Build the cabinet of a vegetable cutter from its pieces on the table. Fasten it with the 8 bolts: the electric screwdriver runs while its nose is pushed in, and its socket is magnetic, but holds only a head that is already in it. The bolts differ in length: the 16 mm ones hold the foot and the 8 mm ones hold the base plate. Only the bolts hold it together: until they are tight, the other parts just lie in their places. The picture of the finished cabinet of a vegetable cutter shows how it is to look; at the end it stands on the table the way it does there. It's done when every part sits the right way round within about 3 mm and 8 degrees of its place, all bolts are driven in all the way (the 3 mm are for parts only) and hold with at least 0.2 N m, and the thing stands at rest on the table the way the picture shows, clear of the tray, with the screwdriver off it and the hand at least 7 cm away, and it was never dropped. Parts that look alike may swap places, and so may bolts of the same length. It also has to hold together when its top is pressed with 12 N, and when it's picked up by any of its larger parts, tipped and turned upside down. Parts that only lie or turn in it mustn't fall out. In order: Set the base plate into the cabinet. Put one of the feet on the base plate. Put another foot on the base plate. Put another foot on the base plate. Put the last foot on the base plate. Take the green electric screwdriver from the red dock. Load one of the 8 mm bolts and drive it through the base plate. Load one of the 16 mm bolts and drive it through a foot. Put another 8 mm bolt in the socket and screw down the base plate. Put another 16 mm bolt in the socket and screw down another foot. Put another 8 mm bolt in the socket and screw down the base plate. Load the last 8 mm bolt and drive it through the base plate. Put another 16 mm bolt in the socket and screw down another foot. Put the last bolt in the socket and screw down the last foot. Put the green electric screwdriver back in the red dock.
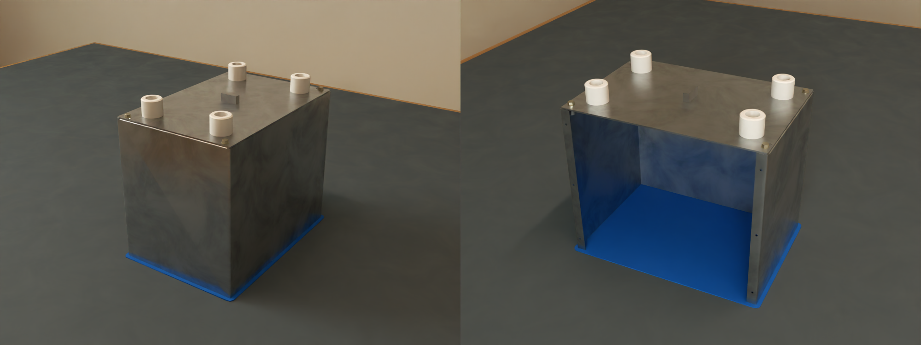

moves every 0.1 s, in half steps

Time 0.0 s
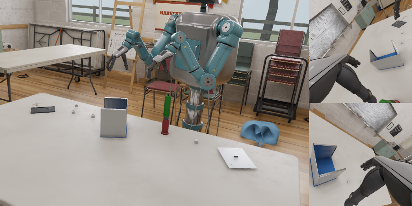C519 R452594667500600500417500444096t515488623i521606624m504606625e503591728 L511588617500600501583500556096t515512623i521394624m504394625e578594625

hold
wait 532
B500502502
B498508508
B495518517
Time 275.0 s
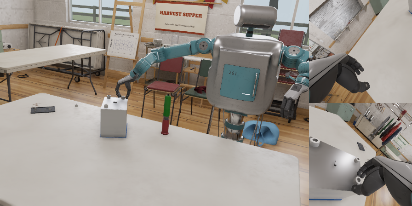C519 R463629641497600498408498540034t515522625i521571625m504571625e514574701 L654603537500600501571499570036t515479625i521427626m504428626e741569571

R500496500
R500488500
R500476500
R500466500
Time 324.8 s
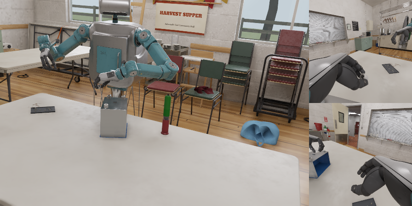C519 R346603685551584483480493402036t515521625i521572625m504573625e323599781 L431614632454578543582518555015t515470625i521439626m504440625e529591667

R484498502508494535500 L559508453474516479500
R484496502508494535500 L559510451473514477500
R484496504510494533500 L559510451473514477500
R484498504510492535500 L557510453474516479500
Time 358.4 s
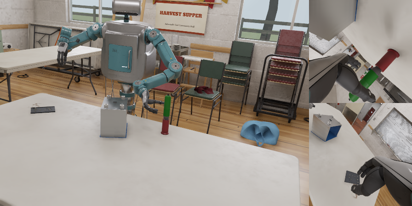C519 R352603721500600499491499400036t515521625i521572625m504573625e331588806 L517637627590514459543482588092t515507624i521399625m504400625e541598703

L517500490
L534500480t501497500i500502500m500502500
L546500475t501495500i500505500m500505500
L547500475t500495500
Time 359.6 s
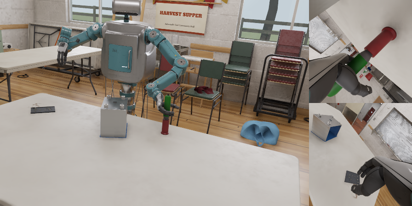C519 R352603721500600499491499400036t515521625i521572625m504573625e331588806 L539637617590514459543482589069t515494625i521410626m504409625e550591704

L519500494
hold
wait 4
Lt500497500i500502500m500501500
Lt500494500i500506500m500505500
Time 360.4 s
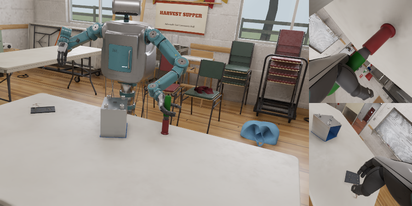C519 R352603721500600499491499400036t515521625i521572625m504573625e331588806 L541637616590514459543482589074t515497624i521409625m504408625e550591705

Lt500494500
Lt500494500i500506500m500505500
Lt500495500i500505500m500505500
Lt500495500i501500500m500505500
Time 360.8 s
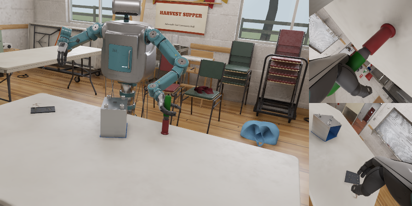C519 R352603721500600499491499400036t515521625i521572625m504573625e331588806 L541637616590514459543482589059t516490624i521416625m504415625e550591704

Lt500496500i500498500m500505500
Lt500496500m500505500
Lt500496500i500499500m500505500
Lt500496500m500505500
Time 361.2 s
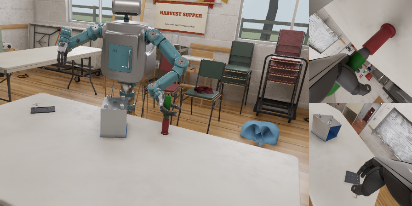C519 R352603721500600499491499400036t515521625i521572625m504573625e331588806 L541637616590514459543482589052t516485624i521415625m504421625e550591704

Lt500496500m500505500
Lm500505500
Lt499497500m500505500
Lt499497500m500505500
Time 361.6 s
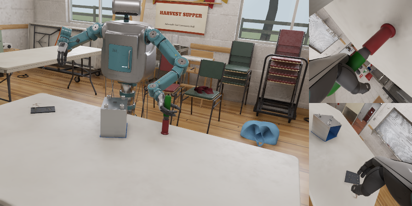C519 R352603721500600499491499400036t515521625i521572625m504573625e331588806 L541637616590514459543482589045t515481624i521415625m504427625e550591704

Lt500497500m500505500
Lt500497500m500505500
Lt500497500m500505500
Lt500497500m500505500
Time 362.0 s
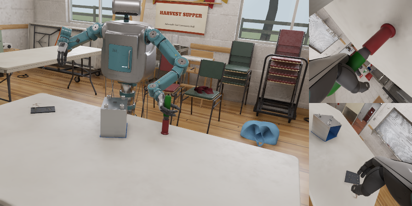C519 R352603721500600499491499400036t515521625i521572625m504573625e331588806 L541637616590514459543482589040t515478624i521415625m505433625e550591704

Lt500497500m500505500
Lt500497500m500505500
Lt500497500m500505500
Lt500497500m500505500
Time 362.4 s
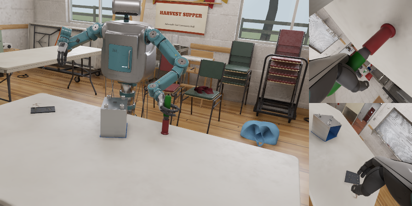C519 R352603721500600499491499400036t515521625i521572625m504573625e331588806 L541637616590514459543482589033t515475624i521415625m505439625e550591704

Lt500497500m500505500
Lt500496500m500505500
Lm500505500
Lt500496500m500505500
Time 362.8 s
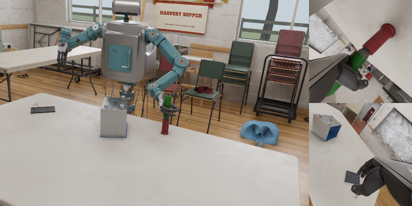C519 R352603721500600499491499400036t515521625i521572625m504573625e331588806 L541637616590514459543482589025t515471624i521415625m505446626e550591704

Lt500497500
Lt500497500
Lt500496500
hold
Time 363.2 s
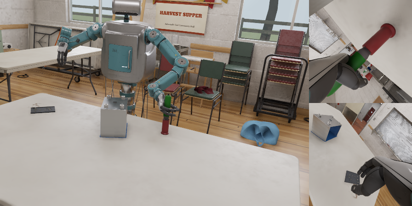C519 R352603721500600499491499400036t515521625i521572625m504573625e331588806 L541637616590514459543482589020t516467624i521415625m505449626e550591704

Lt499496500
Lt499496500
Lt500496500
Lt500496500
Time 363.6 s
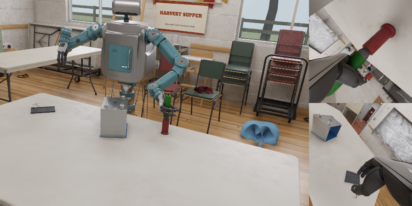C519 R352603721500600499491499400036t515521625i521572625m504573625e331588806 L541637616590514459543482589015t515462624i521415625m505449626e550591704

Lt500496500
Lt500496500
Lt500496498i500505500m500502499
Lt502484492i500513499m500506496
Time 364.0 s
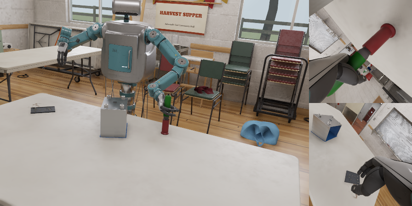C519 R352603721500600499491499400036t515521625i521572625m504573625e331588806 L541637616590514459543482589011t515458625i521415625m505449626e550591704

Lt504472484i499522497m500511493
Lt504469481i499523496m501513493
Lt502481488m501508496
Lt502488494i500515496m501505499
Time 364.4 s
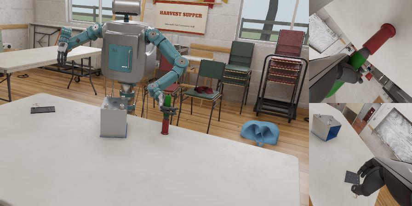C519 R352603721500600499491499400036t515521625i521572625m504573625e331588806 L541637616590514459543482589000t518437614i520431624m505461619e550591704

hold
Lt502487493i500515496m500504499
Lt502485491i499516495
Lt502484491
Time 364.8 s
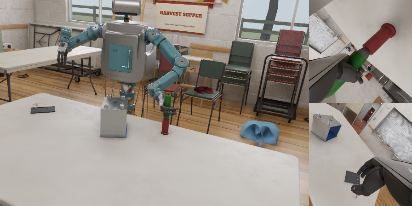C519 R352603721500600499491499400036t515521625i521572625m504573625e331588806 L541637616590514459543482589000t518438615i521433624m505462620e550591704

Lm500504497
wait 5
L500496500
L500486500
L500476500
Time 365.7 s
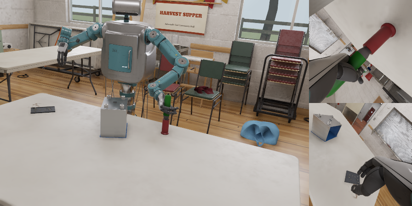C519 R352603721500600500491500400036t515521625i521572625m504573625e331588806 L541636616590514459543482588000t517438616i520432624m505462620e551590705

L500466500
L502460500
L502454500
L500446500e518468496
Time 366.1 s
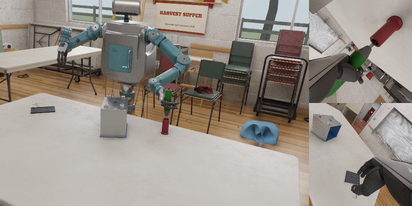C519 R352603721500600499491500400036t515521625i521572625m504573625e331588806 L541627617590514459543482588000t517438616i520432624m505462620e554587705

L498438500
L500430500
L500426500
L500424500
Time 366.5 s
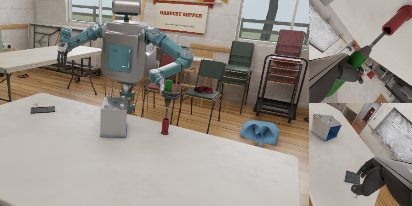C519 R352603721500600499491500400036t515521625i521572625m504573625e331588806 L541613617590514459543482588000t517438616i520432624m505462620e558579704

L500422498
L500420498
L500422500
L500422500
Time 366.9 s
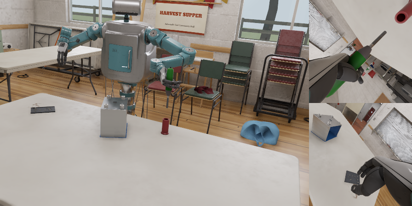C519 R352603721500600499491500400036t515521625i521572625m504573625e331588806 L541597616590514459543482588000t517438616i520432624m505462620e560573704

L502422500
L500426500t503485491m500505498
L500436502
L500456502
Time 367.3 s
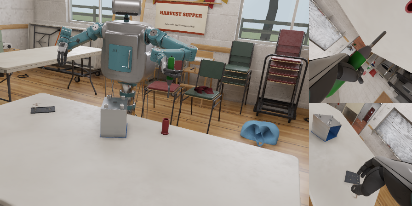C519 R352603721500600499491500400036t515521625i521572625m504573625e331588806 L541582616590514459543482588000t518438616i520433624m505462621e562568704

L500480500m501505496
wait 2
Lm500503499
Lm500502499
hold
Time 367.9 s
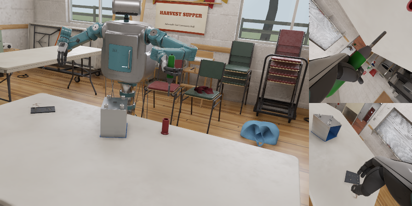C519 R352603721500600499491500400036t515521625i521572625m504573625e331588806 L541581616590514459543482588000t517438616i520433624m505463620e562568703

Lm500504497
hold
hold
hold
hold
hold
hold
hold
Li500517494
hold
hold
hold
hold
Lm500503498
hold
hold
hold
hold
hold
hold
hold
hold
hold
hold
hold
hold
hold
hold
hold
hold
hold
hold
Lm500503499
hold
hold
Lm500504497
hold
hold
hold
Lt503485492m500503499
hold
Lt503485491
Lm500504497
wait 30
Lt504486491
hold
Lm500503499
Lt503486492
hold
Lm500504497
hold
hold
Lm500503498
Lm500503499
hold
hold
hold
Lm500504497
hold
B501499503
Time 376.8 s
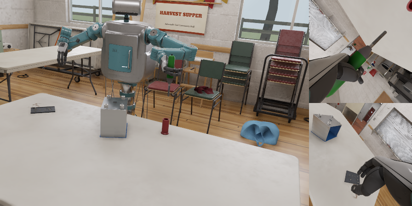C519 R352603721500600499491500400036t515521625i521572625m504573625e331588806 L541581616590514459543482588000t518438616i522433624m505463619e562568703

B505495513
L498498500 B511489528
L496498498500500502500 B517483542
B522479553
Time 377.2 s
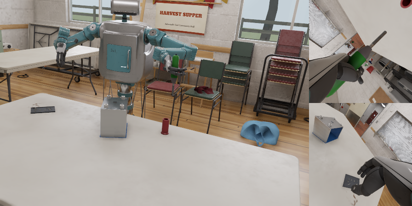C519 R353603714500600499497499400036t515521625i521572625m504573625e324588794 L547581620592514464538482591000t518438616i522433624m505463619e562568710

L498498500 B526477561
Lm500503499 B528475568
B529473571
B529473571
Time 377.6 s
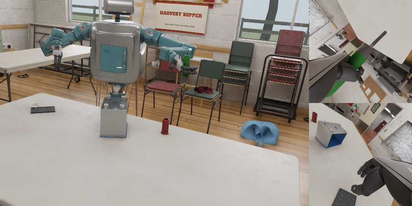C519 R355603688500600500516500401036t515521625i521572625m504573625e312588760 L564581634598514483520482596000t518438616i522433624m505462620e562568726

Lm500504497 B528475567
B525477561
B521481552
B517485540
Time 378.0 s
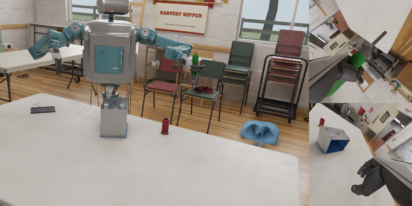C519 R363603663501600500536500407036t515521625i521572625m504573625e306588726 L578581651599514502500482598000t518438616i522433624m505463619e558568741

Lm500503499 B511489527
B505495513
hold
Lm500504497
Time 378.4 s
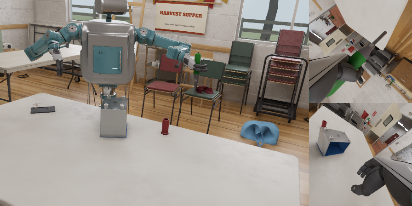C519 R367603654501600500542500409036t515521625i521572625m504573625e306588717 L582581658599514509493482598000t518438616i522433624m505462620e557568744

hold
hold
hold
hold
hold
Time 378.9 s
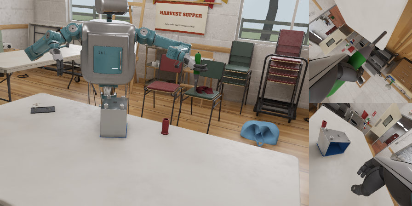C519 R367603655501600500542500409036t515521625i521572625m504573625e306588717 L582581658599514509493482598000t518438616i522433624m505463619e557568744

hold
hold
Lm500503499
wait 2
Lm500504497
Rt500496501i500506501m500495497
Rt499485502i498517502m501480485
Rt500474500i496524500m501473468
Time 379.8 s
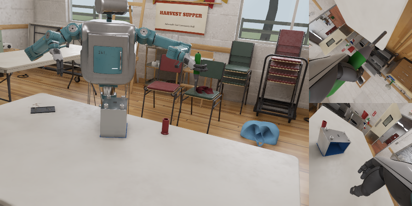C519 R367603655501600500542500409045t515512626i520585627m505558615e306588717 L583581658599514509493482598000t518438616i522433624m505463619e557568744

Rt500473498i495525497m502478460
Rt500481497m501492470
Ri498508498m501500483
Rm500500492
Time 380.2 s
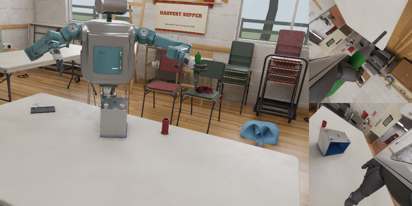C519 R367603655501600500542500409071t515489623i515605624m506545577e306588717 L583581658599514509493482598000t518438616i522433624m505463619e557568744

hold
Rm500499498
hold
Lm500503499
hold
hold
Lm500504497
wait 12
Lm500503499
hold
hold
Lm500504497
hold
hold
hold
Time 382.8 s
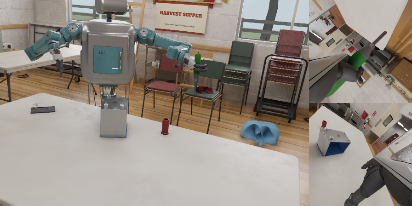C519 R367603655501600500542500409071t515488623i515604624m506543575e306588717 L583581658599514509493482598000t518438616i522433624m505463619e557568744

hold
hold
hold
hold
hold
hold
hold
hold
hold
Lm500503499
hold
hold
Lm500504497
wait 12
R494504501t501508501i500495501 L496494500
R480520504t501514501i500490501 L486480498500506502500
R465538508t500514499i500488500 L467470494500514502500m500503499
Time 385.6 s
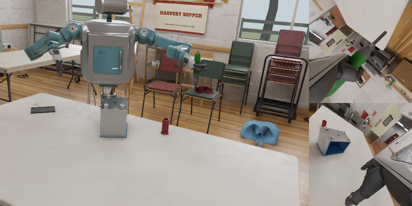C519 R365605655501600500542500409060t516496624i515598626m506543575e305587720 L581580658599514508495482598000t518438616i522433624m505463619e557567744

R449552512t500512494 L438478489500524500500
R439562513t500512487i500492490 L418494483500532500500
R437566511t500511485i500488483 L409504482500536502500m500504497
R437568511t501510488i501489484 L407506482502536502500t504486492
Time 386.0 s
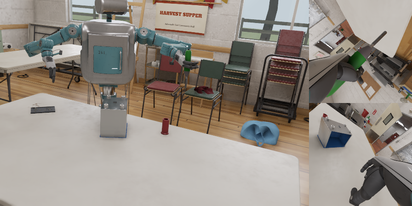C519 R354617657501600500542500409035t516513613i515582616m506543575e297583734 L566577654598514486516482597000t518438616i522433624m505462620e557567745

R437566513t501512494i501491491 L407504482502536502500
R437566513i501490498e490492551 L409502480500536502500
R437566513t501511499i501489500 L411502480500536500500
R439568513i502488500 L409504480502536500500
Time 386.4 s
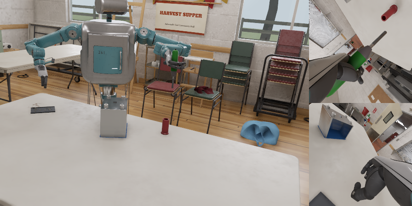C519 R340631660501600500542499409016t517525607i517569608m506543575e295581745 L546578649591513461541481589000t519438617i522433624m505463619e557569744

R439568513i501495500 L409504480502538502500
R439566511t500503500i500495500 L409504480500538502500
R439564511t500501500i500499499 L409504480500538502500
R437564513t500501498i501492496m500500498 L409504480502536502500
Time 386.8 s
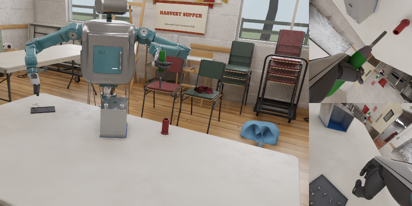C519 R327646662501600500542499409007t517531606i518562608m506543574e295582751 L526580644577514438564480574000t519438617i522433624m505463619e555573740

R437566513t501510494i503485492m500500497 L411502480502536502500t503486492e489510473
R443562510t502516492i504482490m500500497 L411502480502538500500m500503499
R453550509t502513494i502489495m500500497 L411502480502538500500
R464536506500500502500t499496504i498510506m500500502 L411504480502538502500
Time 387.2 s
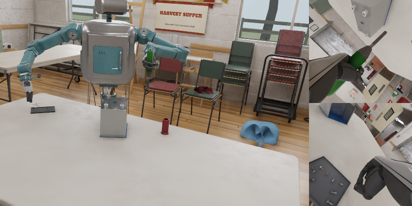C519 R316657664501600500542499409000t518539602i520551602m506543571e296585753 L508580639560514421579479557000t518438617i522433624m505462620e552576734

R482520504m500500502 L411504480502538502500m500504497
Rm500500502 L411504480502538502500
Rm500500502 L413504479502536502500
L413504477502536502500
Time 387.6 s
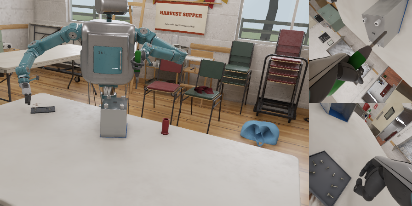C519 R313661665500600500542500409002t517534606i518560608m506543573e297586752 L486582633534515407593479531000t518438617i522433624m505463619e548579727

L413504477502538500500
L423506480502534500500
L448518486502524500500i499517494
L473526493502514502500
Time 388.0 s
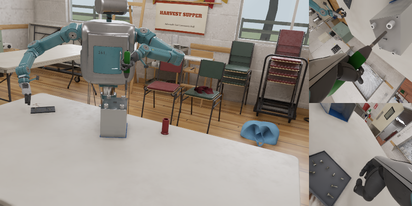C519 R313661665500600500542500409002t517534606i518560608m506543574e297586752 L469584629512515402597479508000t518438617i522433624m505463619e543580720

L490518499
L498506500
L500500500502500500500m500503499
L500498500504500500500
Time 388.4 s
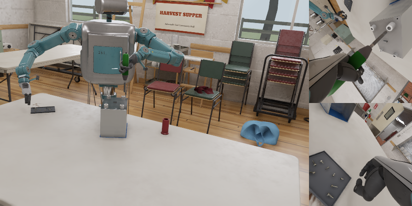C519 R313661665500600500542500409002t517534606i518560608m506543574e297586752 L468586629509515402598479506000t518438617i522433624m505463620e542581720

hold
Lm500504497
L502500502
hold
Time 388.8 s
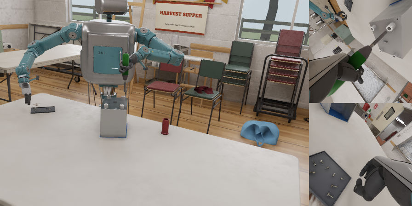C519 R313661665500600500542500409002t517534606i518560608m506543574e297586752 L468586629509516402598479506000t518438617i522433624m505463619e543580720

L500498500502500500500
hold
hold
hold
hold
Lm500503499
hold
hold
Lm500504497
hold
hold
hold
hold
hold
hold
hold
hold
Lm500503499
hold
hold
Lm500504497
hold
hold
hold
hold
hold
hold
hold
Lm500503499
hold
hold
Lm500504497
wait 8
Lt504486492m500503499
hold
hold
Lm500504497
